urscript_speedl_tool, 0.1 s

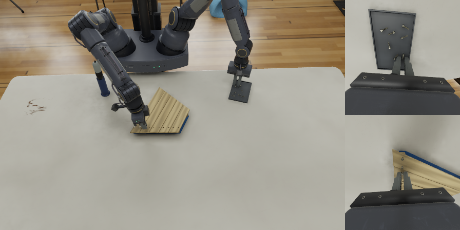R -162 961 729, 15 99 1, -10 0 100, 6. L 300 993 1017, 0 100 1, -94 0 34, 9. Base. Camera 1011, -3 77 63, 100 4 0

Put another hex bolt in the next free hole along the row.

speedl(in_tool([0.000, 0.000, 0.000, 0.00, 0.00, 0.00]), a=5) # right
rq_move(255) # right
speedl(in_tool([-0.001, 0.001, 0.010, 0.00, 0.00, 0.00]), a=5) # left
rq_move(233) # left
set_base([0.000, 0.000, 0.00])
